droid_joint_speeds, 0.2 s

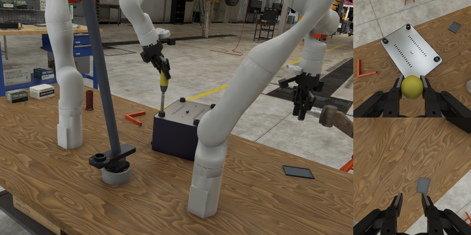R joints -69 26 -68 94 25 77 125, 422 -480 292, 0 0 -100, 79 62 0, 41. L joints 24 -9 -37 114 17 50 -46, 293 37 343, 46 -21 -86, -41 -91 0, 34. Camera -730 -706 627, 79 51 -35, 57 -82 10

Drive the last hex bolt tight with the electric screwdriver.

[0.00, 0.00, 0.00, 0.00, 0.00, 0.00, 0.00, 0.52, 0.00, 0.00, 0.00, 0.02, 0.00, -0.01, -0.01, 0.99]
